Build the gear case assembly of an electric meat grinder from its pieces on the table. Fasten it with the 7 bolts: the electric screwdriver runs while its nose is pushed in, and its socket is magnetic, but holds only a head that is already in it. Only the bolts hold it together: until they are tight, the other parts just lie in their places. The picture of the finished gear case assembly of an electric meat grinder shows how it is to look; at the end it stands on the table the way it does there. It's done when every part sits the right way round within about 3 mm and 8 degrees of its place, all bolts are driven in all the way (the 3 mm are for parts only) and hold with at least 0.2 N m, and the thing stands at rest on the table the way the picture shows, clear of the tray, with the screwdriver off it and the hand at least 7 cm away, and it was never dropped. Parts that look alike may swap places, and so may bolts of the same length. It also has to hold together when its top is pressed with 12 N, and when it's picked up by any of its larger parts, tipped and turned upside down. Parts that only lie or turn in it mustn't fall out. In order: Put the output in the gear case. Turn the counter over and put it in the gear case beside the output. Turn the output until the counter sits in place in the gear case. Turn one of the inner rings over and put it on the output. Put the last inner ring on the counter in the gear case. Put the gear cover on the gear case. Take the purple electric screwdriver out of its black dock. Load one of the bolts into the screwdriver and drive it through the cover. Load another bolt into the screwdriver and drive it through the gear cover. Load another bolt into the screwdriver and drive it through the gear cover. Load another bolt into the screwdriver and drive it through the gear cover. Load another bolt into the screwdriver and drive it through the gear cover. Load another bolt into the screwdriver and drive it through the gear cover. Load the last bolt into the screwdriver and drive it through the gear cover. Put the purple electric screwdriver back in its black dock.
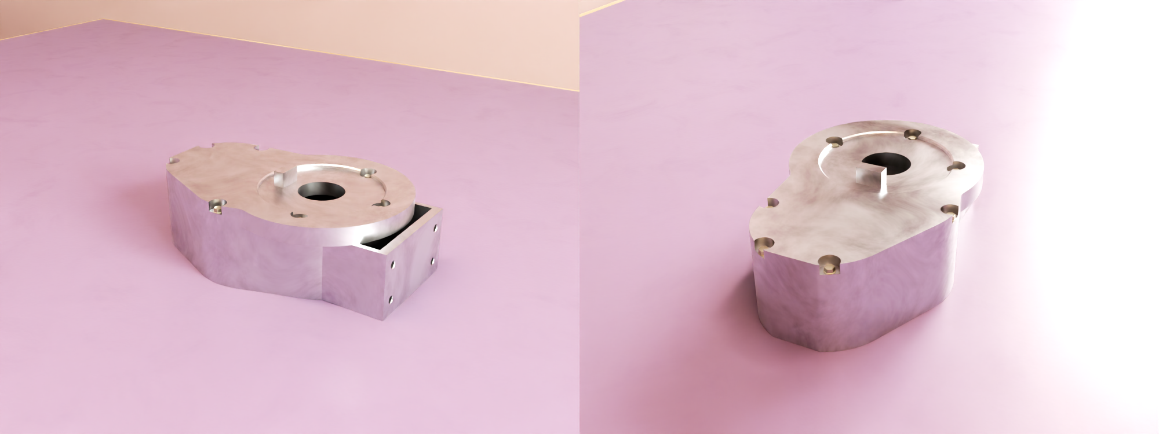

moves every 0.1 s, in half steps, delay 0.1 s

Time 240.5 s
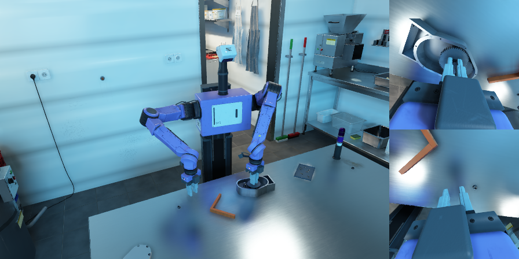C526 R486722524501600500426501433026e432636581 L569727545498600500421499438011e601613598

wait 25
L498496501500496500500
L501496502501482502500
L501496504501472504500
L504496505503470508500
L504496505502488506500
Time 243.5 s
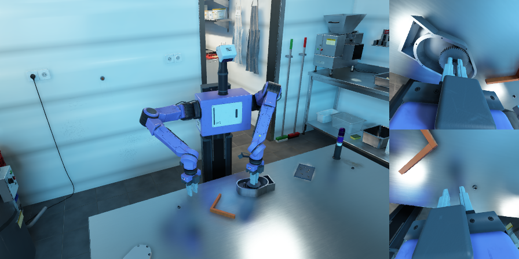C526 R486723524501600500426501433026e432636581 L569727545497600500428498431011e600613598

L503496503503528503500e530510493
L501496502503568501500
R500500500 L500496500501592502500
L501496502501598502500
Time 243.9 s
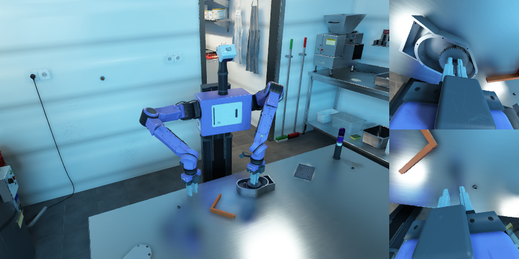C526 R486722524501600500426501433026e432636581 L570727546495600503416498446011e606615597

L501496502500600500500
L500496500500600500500e535528491
L500496500500602500500
L502496499501596502500
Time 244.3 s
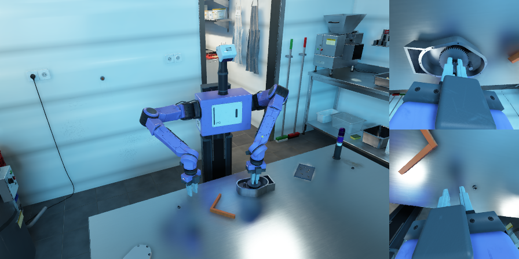C526 R486723524501600500426501433026e432636581 L570727546498600505400497503011e612620595

L502496499501582502500
L498496501501564502500
L498496501500546500500
L496498501500534500500
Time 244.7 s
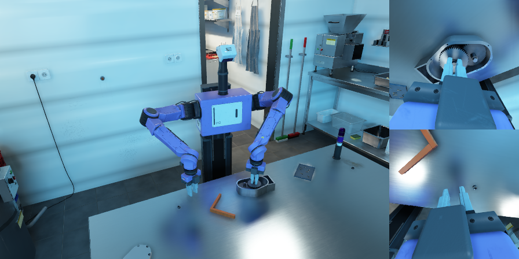C526 R486723524501600500426501433026e432636581 L570727546500600506412497548011e615623594

L497498499500526500500
L497496499500524500500
L497496499500524500500
L496496499500524500500
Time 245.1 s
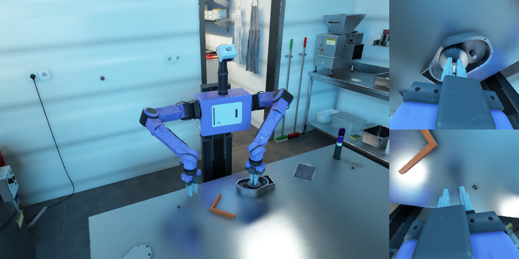C526 R486723524501600500426501433026e432636581 L570727546501600506422497562011e615624594

L496496499500524500500
L496496501500520500500e508510497
hold
L496496501499506503500
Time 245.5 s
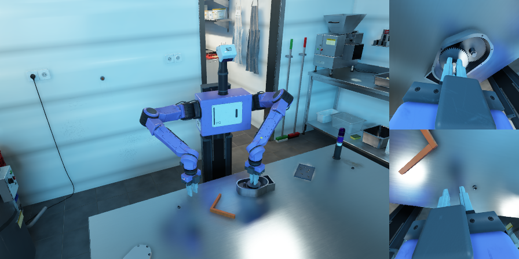C526 R486723524501600500426501433026e432636581 L570727545503600506431498572011e616625594

hold
hold
hold
hold
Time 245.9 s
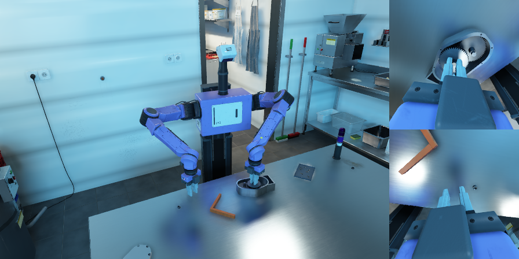C526 R486723524501600500426501433026e432636581 L570727545502600505432498573011e616625594

hold
hold
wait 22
L497498503501494502500
L499496504501482502500
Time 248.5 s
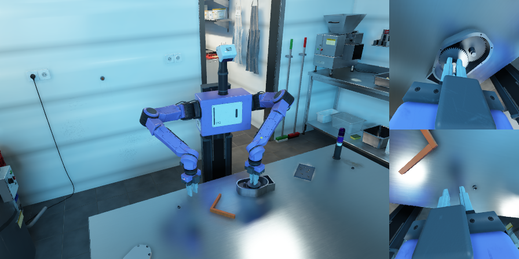C526 R486723524501600500426501433026e432636581 L570727545502600505432498573011e616625594

L500496506501472502500
L502496506501470502500
L504496505499486503500
L503496503499524503500
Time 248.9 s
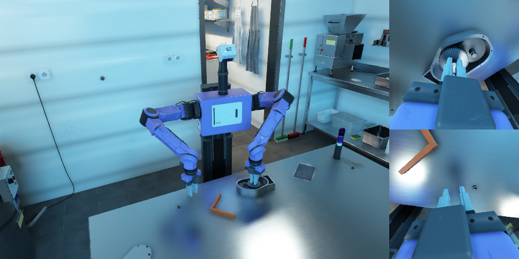C526 R486723524501600500426501433026e432636581 L570727546501600506423497563011e616624594

L501496504501564502500
L501496502500590500500e522524496
L498496501500598500500
L500496500500600500500
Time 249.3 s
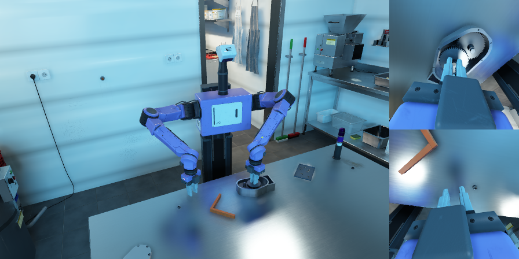C526 R486723524501600500426501433026e432636581 L570727546502600505450496587011e619627594

L500496500501600502500
L501498502501602502500e523528498
L500496500501596502500
L500498500500584500500
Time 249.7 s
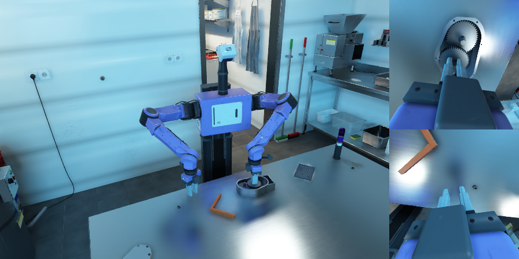C526 R486723524501600500426501433026e432636581 L571727546504600504508496600011e623631594

L499496498498566501500
L498498501500548500500
L497496499500534500500
L499496498500528500500
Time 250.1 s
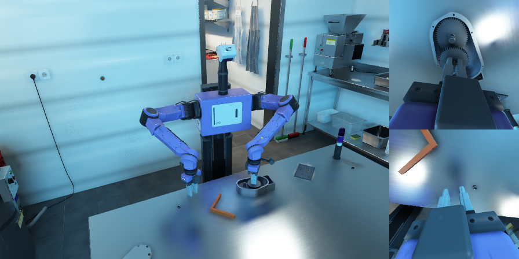C526 R486723524501600500426501433026e432636581 L571727546505600502545496589011e624633593

L497496497500524500500e506512500
L497496499500524500500
L497496499500524500500
L497496499500524500500
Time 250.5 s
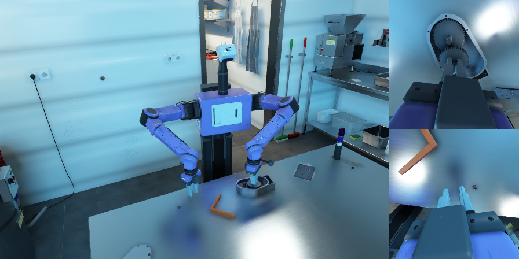C526 R486723524501600500426501433026e432636581 L571727545505600501558496581011e625635593

L496496499501520502500
hold
L498498501499506503500
L498498501
